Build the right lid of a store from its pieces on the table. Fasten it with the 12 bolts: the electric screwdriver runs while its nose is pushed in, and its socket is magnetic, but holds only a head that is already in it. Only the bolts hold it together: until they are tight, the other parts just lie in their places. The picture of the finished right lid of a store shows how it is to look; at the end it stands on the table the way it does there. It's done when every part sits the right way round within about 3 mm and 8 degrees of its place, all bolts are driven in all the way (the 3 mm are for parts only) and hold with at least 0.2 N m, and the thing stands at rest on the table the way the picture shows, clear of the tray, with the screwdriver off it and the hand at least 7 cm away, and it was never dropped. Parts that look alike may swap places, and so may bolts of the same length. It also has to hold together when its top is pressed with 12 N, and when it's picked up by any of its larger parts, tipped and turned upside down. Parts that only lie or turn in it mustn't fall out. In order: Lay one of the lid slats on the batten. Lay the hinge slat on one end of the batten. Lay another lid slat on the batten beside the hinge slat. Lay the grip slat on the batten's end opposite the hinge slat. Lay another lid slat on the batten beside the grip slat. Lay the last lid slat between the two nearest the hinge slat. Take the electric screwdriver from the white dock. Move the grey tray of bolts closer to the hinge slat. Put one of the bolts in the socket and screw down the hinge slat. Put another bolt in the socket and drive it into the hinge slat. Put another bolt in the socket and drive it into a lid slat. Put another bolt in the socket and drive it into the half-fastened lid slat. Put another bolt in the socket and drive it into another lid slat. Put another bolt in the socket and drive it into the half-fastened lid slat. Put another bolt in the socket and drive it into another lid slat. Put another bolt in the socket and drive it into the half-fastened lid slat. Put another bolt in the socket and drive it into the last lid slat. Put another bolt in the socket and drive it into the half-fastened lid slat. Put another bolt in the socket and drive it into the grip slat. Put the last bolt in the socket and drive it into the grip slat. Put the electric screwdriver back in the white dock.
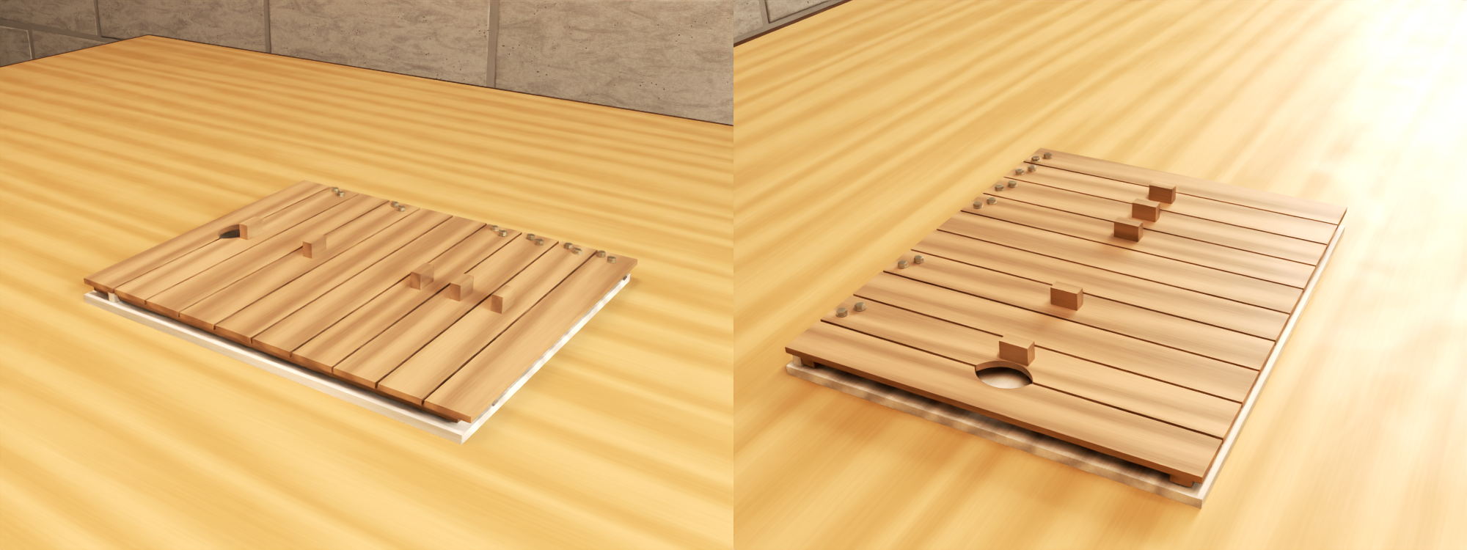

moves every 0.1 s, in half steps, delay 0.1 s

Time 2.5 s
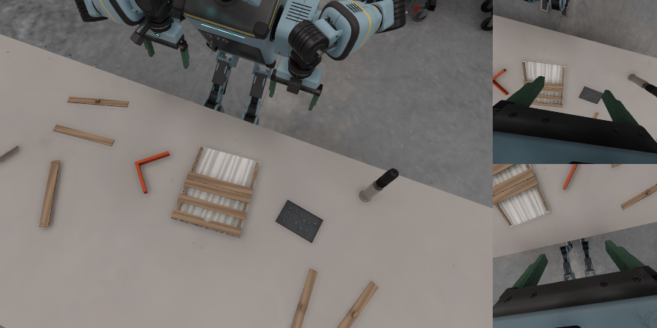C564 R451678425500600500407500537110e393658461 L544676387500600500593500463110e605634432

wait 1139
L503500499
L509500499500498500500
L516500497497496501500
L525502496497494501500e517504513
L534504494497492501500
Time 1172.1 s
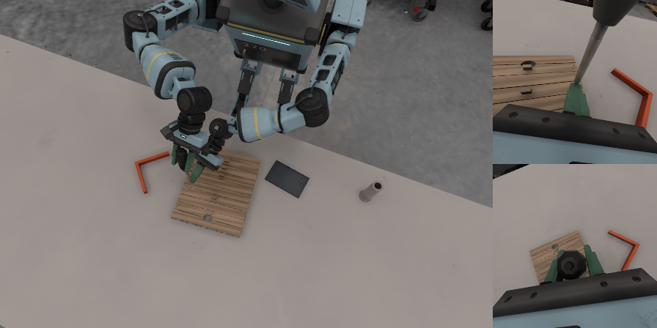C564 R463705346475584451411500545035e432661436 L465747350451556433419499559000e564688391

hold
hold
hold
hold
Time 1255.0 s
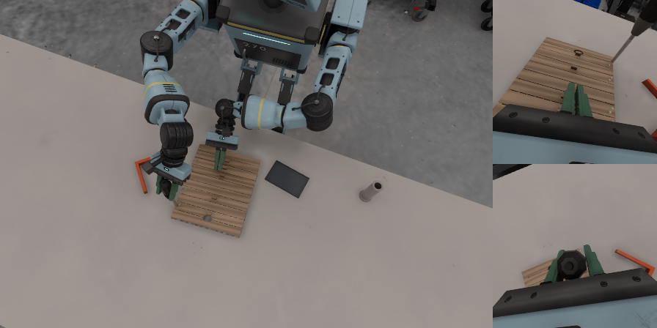C564 R451718327476584451411500545034e443672428 L489745361485556418402501518004e569692390

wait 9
L500498500500502500500
R499500502 L496492499500504500500
R499502502 L490490492500508500500
R499504502 L469502475503524499500
R502504501 L448516457505540498495
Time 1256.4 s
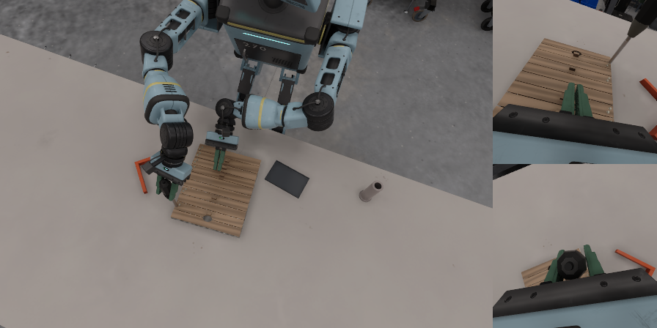C564 R451718327476584451411500545034e442672428 L488744361483556419402501522004e570691389

R502506501 L431524444504554500500
R500506500 L424526440502560501500
R500508500 L432524447501554503500
R500512500 L446522463499544502500
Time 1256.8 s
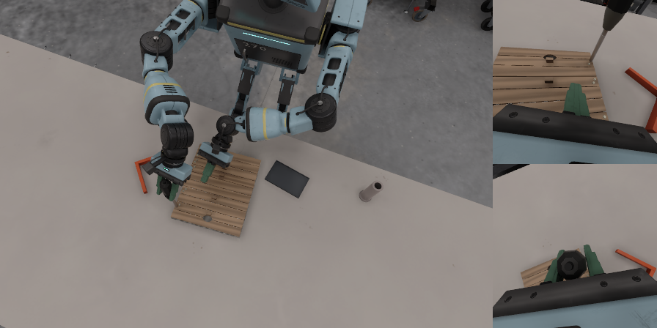C564 R451719327475583451411500545034e442673428 L474749349456558431416501554000e571692389

R500512500 L466524477499528502500
L483526487499514502500
R500510500 L493526495500506500500
L498522499
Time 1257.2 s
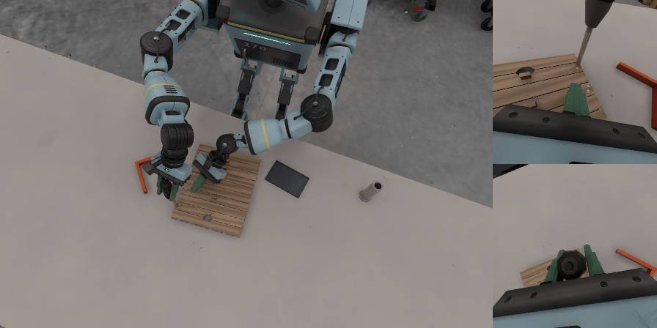C564 R451720327475583451411500545034e442673428 L466754343442557443430500571000e569695390

L500516500
L498508499
L499506497
hold
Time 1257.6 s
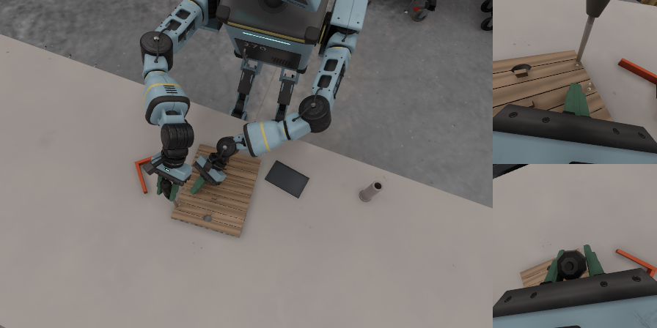C564 R451720327475583450411500545034e442673428 L466756343441557443431501572000e568697391

hold
R500510500
hold
hold
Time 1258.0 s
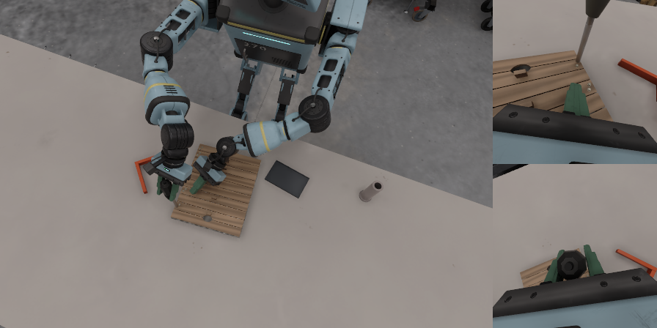C564 R451720327475583450411500545034e442673428 L466756343441557443431500572000e568697391

hold
hold
hold
R500510500
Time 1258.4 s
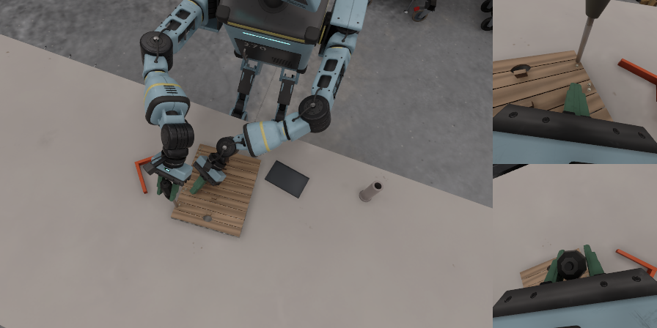C564 R451720327475583450410500545034e442673428 L466756343441557443431500572000e568697391

hold
hold
hold
hold
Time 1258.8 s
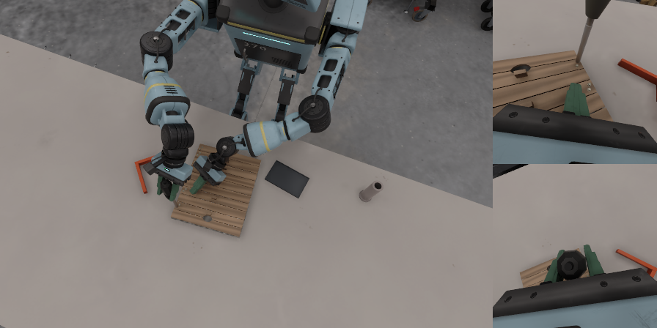C564 R451720327475583450410500545034e442673428 L466756343441557443431500572000e568697391

hold
hold
R500510500
hold
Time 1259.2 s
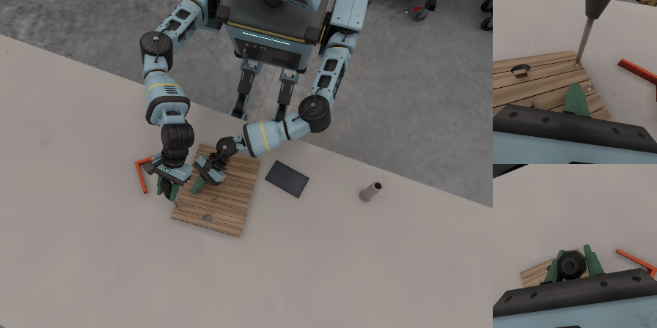C564 R451720327475583450410500545034e442673428 L466756343441557443431500572000e568697391

hold
hold
hold
hold
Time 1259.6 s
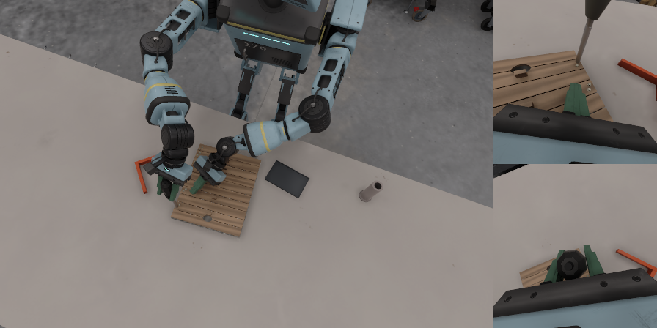C564 R451720327475583450410500545034e442674428 L466756343441557443431500572000e568697391

hold
hold
R500510500
hold
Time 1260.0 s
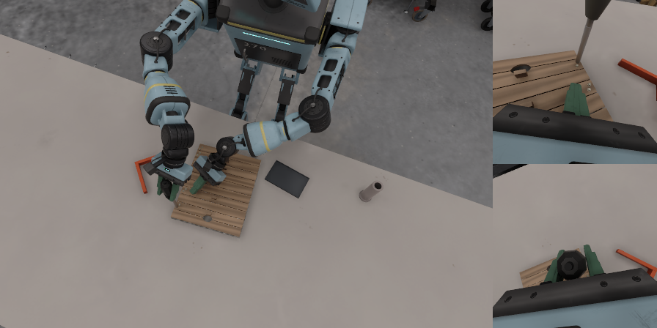C564 R451720327475583450410500545034e442674428 L466756343441557443431500572000e568697391

hold
hold
hold
R500510500
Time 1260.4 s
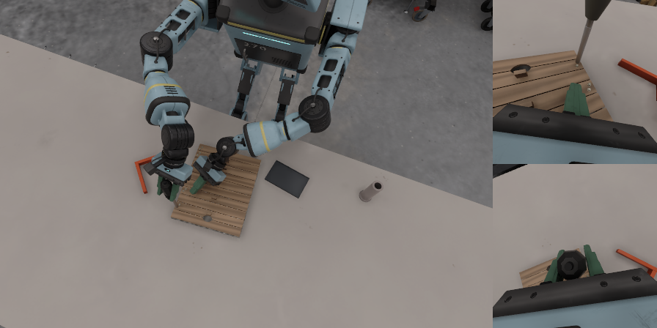C564 R451721327475583450410500545034e442674428 L466756343441557443431500572000e568697391

hold
hold
hold
hold
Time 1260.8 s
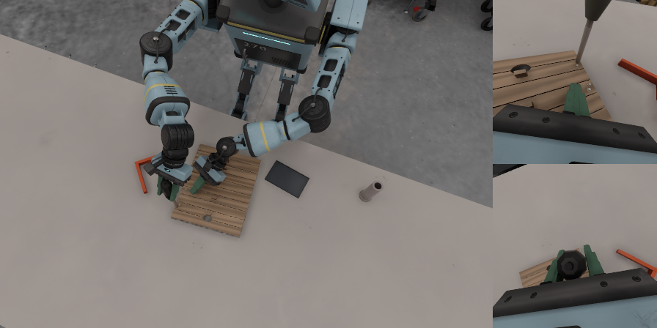C564 R451721327475583450410500544034e442674428 L466756343441557443431500572000e568697391

R500502500
R500494500
R500484500
R500474500 L502506501
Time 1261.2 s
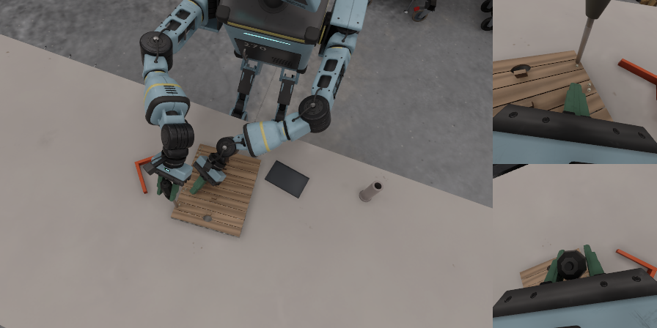C564 R451720327475583450410500545034e442673428 L466756343441557443431500572000e568697391

R500464500
R500472500
R501482498
hold
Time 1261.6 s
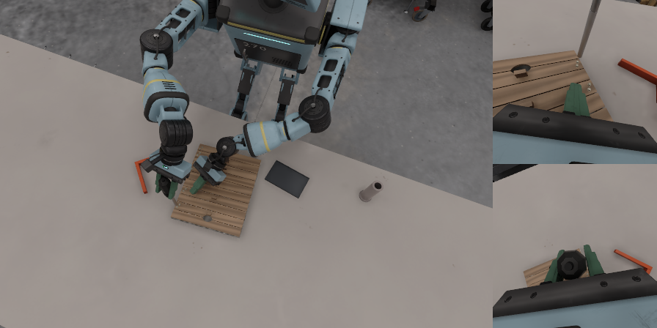C564 R451715327476584451410500545034e443671428 L466756343441557443431500572000e568697391

hold
hold
hold
hold
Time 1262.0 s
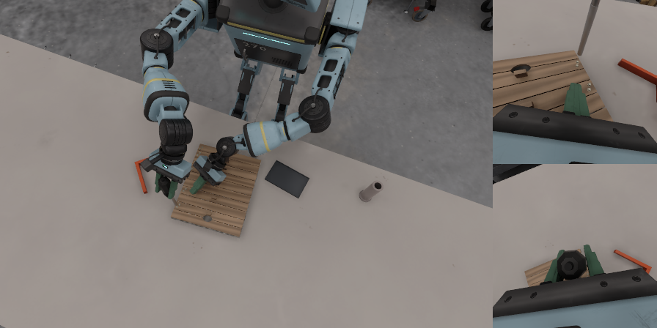C564 R451714327476584451411500545034e443671428 L466756343441557443431500572000e568697391

hold
hold
hold
hold
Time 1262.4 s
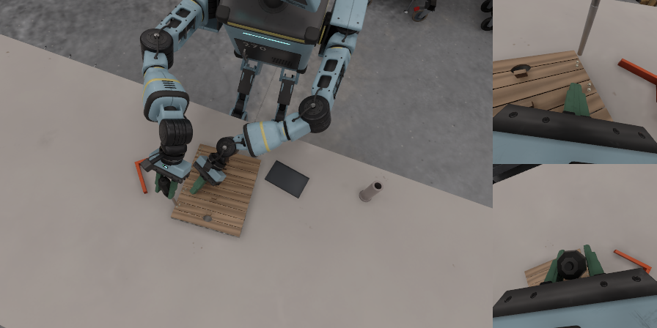C564 R451714327476584451411500545034e443671428 L466756343441557443431500572000e568697391

hold
hold
hold
hold
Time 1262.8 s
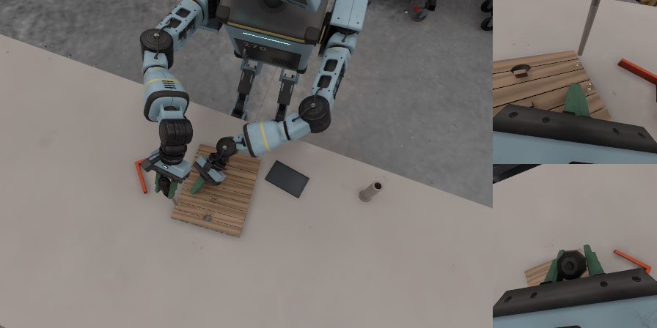C564 R451714327476584451411500545034e443671428 L466756343441557443431500572000e568697391

hold
hold
hold
hold
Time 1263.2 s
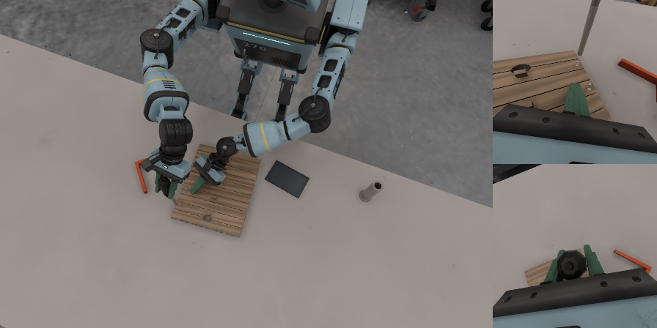C564 R451714327476584451411500545034e443671428 L466756343441557443431500572000e568697391

hold
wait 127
R499498508
R499496519500498500500
R497494537500494500500 L500498500
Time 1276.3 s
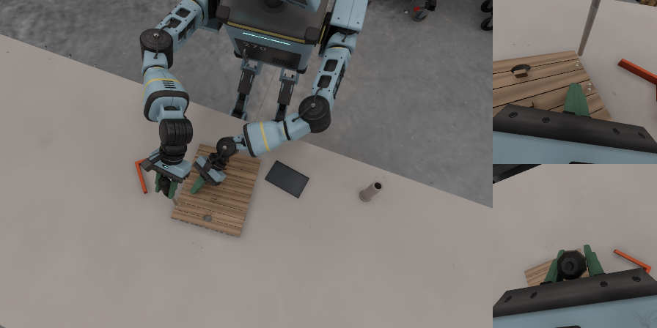C564 R451714327476584451410500545034e442670428 L466756343441557443431500572000e568697391

R497492561500490500500 L502488501501500498514
R495490581500486500500 L514474503503498499506
R493488598501484498500e414478570 L531462509505496498505
R495488605503484499500 L555462518510494495500e548450480
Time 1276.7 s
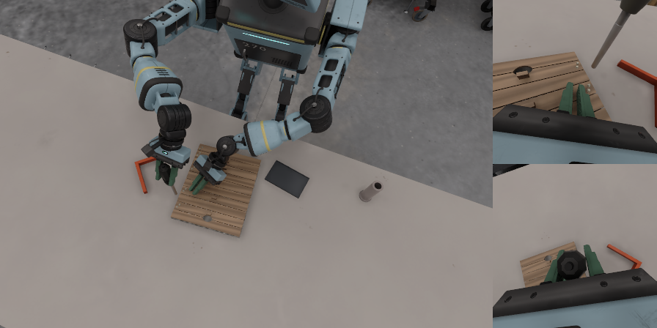C564 R450713339479583449408500538034e428668437 L467754344442558443430500572002e570694390

R497488606502484501500e427488575 L580470526515490493506
R498484604500484500500 L595472527518488492500
R497496606503484499500 L599484533521488491506
R496490603503484499500 L599480533519488490500
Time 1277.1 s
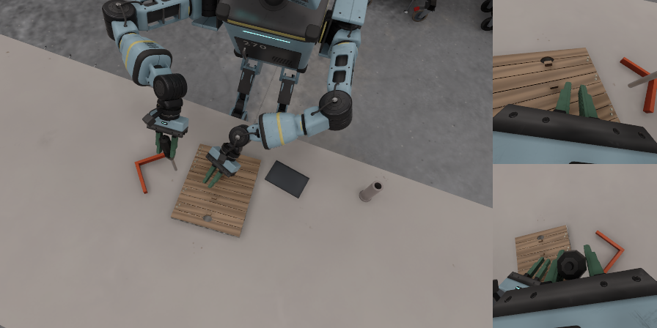C564 R449710362485583447404500527034e412665453 L482747349448566446426496567015e583684386

R498486602500484500500 L598478530519486490505
R498488604500482500500 L598478530519486490500
R497488606502482501500e464504591 L598478530519488490505
R495488605502484501500 L600476531517488489500e576464509
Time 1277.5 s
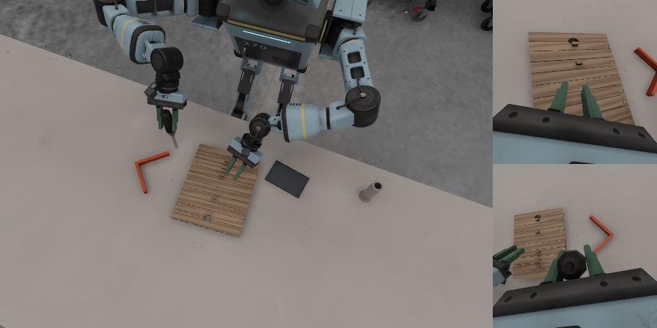C564 R448709384492583445401500515034e401666471 L503742356458576451419493558026e600676385

R498486604502484501500 L601476531517486489505
R497482595500484500500 L598470530516486491500
R496494586503486499500 L599484533518486487504
R496492563500490500500 L598478528518484487500
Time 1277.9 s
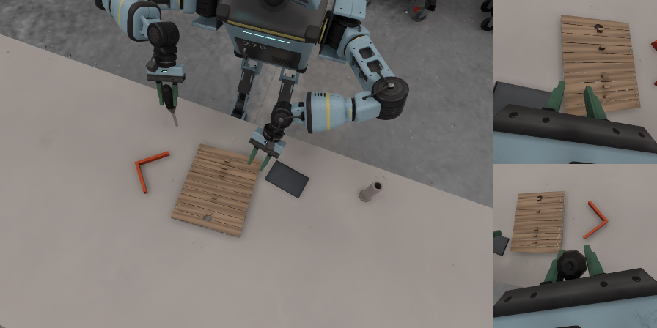C564 R447706406498584445400500503034e395668491 L525737363467584457414492550036e617669388

R498494540500494500500 L600478529517484489503
R499498519 L600478529515486488500e572478535
R500498506 L600476531515486488503
L600474531515484488500
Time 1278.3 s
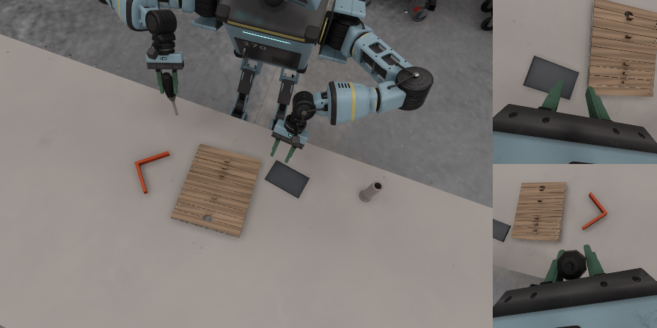C564 R447705415501584445400500498034e393671500 L546732369479591464408494539043e633665394

L598474530515484488503
L591478530515486488500
L580480526512488490500e551496540
R500498500 L561486519510490491500
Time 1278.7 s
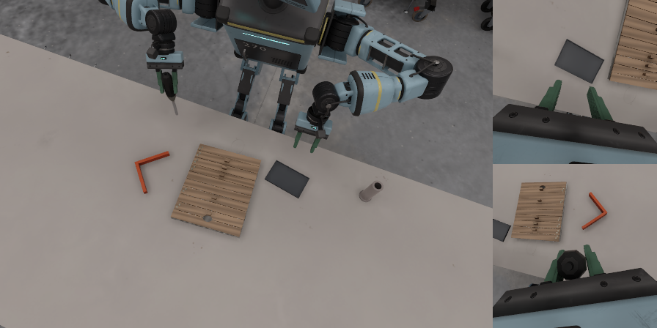C564 R447705415501584445400500498034e393672500 L566727376489595472404497528049e648664404

L538490512507494494500
L519496505
L508498501501498498500
L502500501
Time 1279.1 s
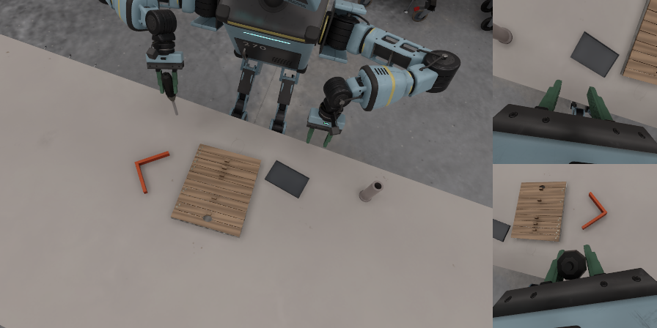C564 R447705415501584445400500498034e393671500 L575724379494597476403500524049e654664409

hold
hold
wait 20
B500500501
B501502508
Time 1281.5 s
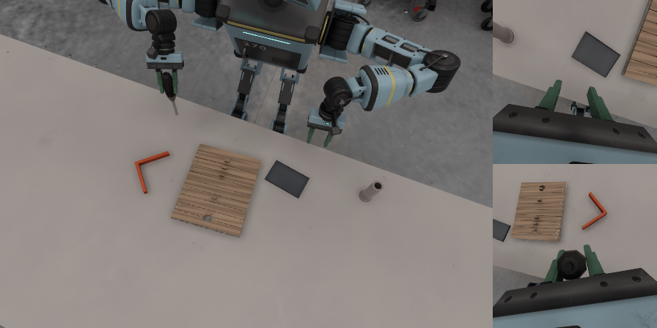C564 R447705415501584445400500498034e393671500 L576724379495597477403500523049e654664409

B502505520
B503508533
B504510544
B505513554
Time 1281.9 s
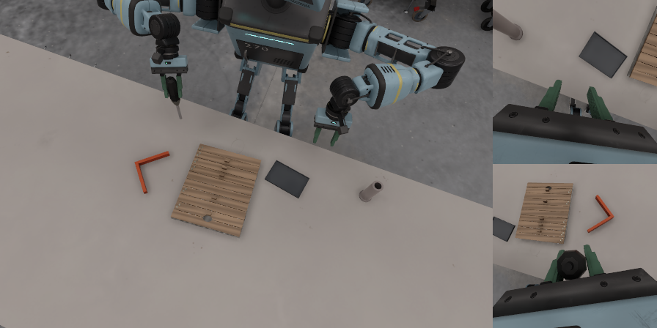C564 R453705409504584445400500492034e395671491 L584724380496597476402501518049e660664414

B506515562
B507517569
B507518574
B507518576
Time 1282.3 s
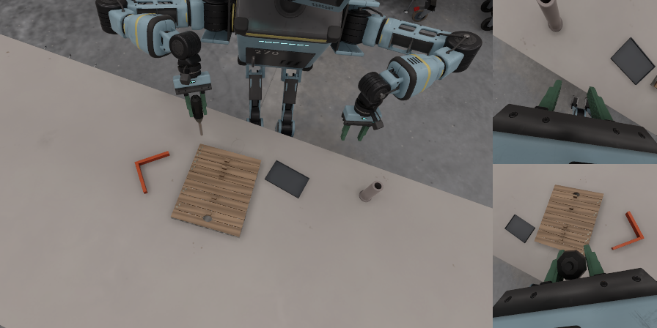C564 R477705391514584447403500474034e405671461 L611724386501597476400500500049e680664433

B506518577
B506518575
B506518572
B506516566
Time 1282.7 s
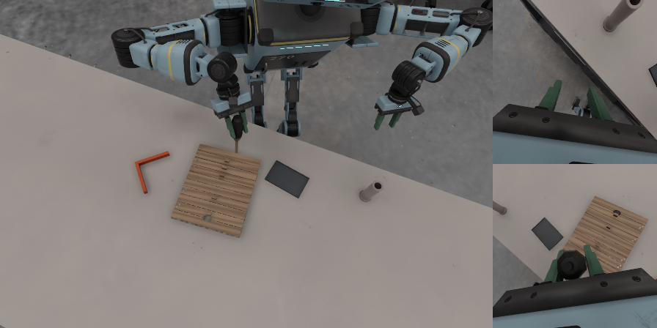C564 R512705374526584452412500453034e426671426 L643724400506597477403500477049e699664462

B506514560
B505512550
B504509540
B503506528
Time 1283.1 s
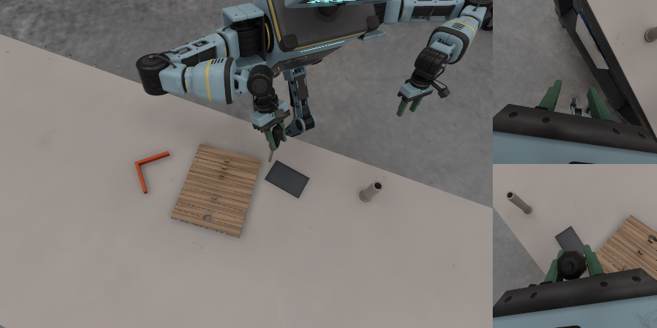C564 R541705367534584457422500438034e447671402 L666724416510597478409500459049e710664487

B502503515
hold
hold
hold
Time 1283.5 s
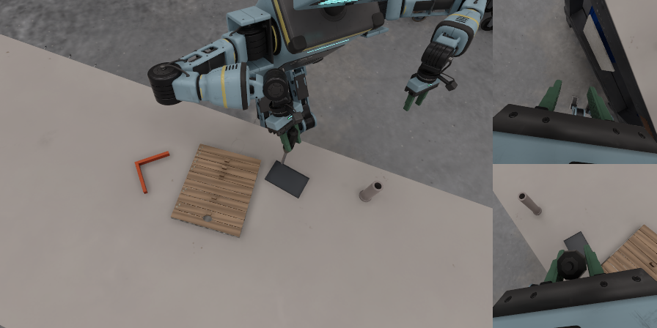C564 R550705366536584459425500433034e454671396 L672724422511597479411500455049e712664495

hold
hold
hold
hold
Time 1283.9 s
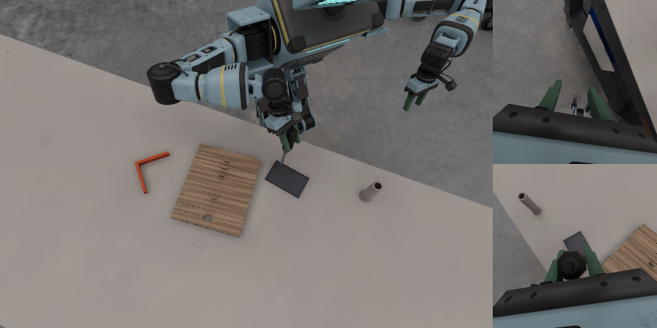C564 R550705366536584459425500434034e454671396 L671724422511597479411500455049e712664495

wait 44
R502498501
R510496497
R521492495
R543488488
R562484483
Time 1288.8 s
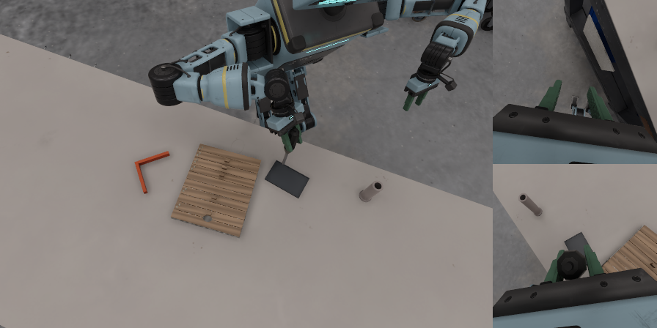C564 R552705365536584459425500434034e456670394 L671724422511597479411501455049e712664495

R579480476
R589476473
R593474473e590462453
R593474473
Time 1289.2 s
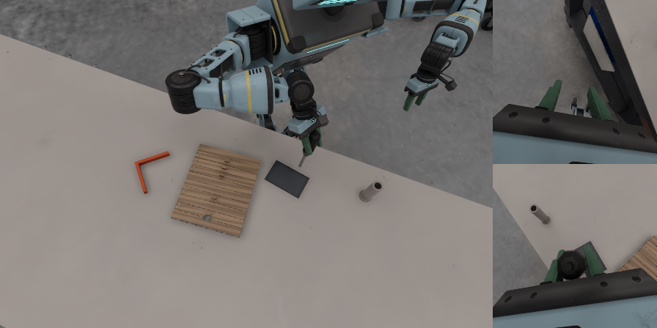C564 R568701360536584459425500434034e472664383 L672724422511597479411501455049e712664495

R593474473
R593474473
R594474471
R594474471e595478486
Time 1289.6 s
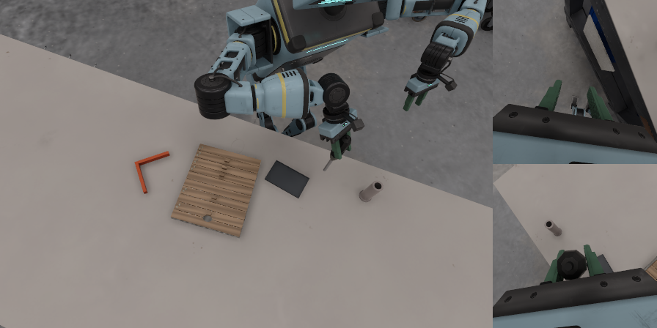C564 R589696355536584459425500434034e492658375 L672724422511597479411501455049e712664495

R594474471
R596472472
R597476470
R594486471
